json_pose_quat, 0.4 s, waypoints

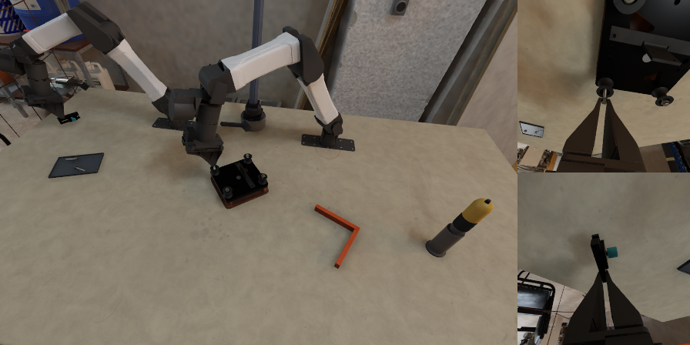R 159 -711 59, 25 -18 -95, 56 83 -1, 8. L 326 -61 87, 19 -25 -95, 81 59 1, 10. Camera 841 160 618, -68 -11 -73, -17 99 1
{"right": {"position": [0.159, -0.711, 0.059], "rotation": [0.148, 0.289, 0.944, -0.049], "gripper": 0.008}, "left": {"position": [0.326, -0.061, 0.087], "rotation": [0.141, 0.449, 0.880, -0.069], "gripper": 0.010}}

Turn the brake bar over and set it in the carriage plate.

{"right": {"position": [0.239, -0.687, 0.078], "rotation": [0.223, 0.294, 0.929, -0.041], "gripper": 0.000}, "left": {"position": [0.326, -0.060, 0.081], "rotation": [0.140, 0.451, 0.879, -0.068], "gripper": 0.000}}
